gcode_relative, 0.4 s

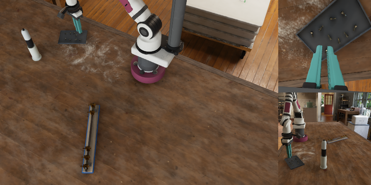R -32 -436 801, 0 1 -100, -25 -97 -1, 10. Camera 763 382 1848, -48 -27 -84, -49 87 -1

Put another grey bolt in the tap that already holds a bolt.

G91 G1 X-5.8 Y-3.1 Z-6.8 A0.3 B0.0 C-1.6 S9.8
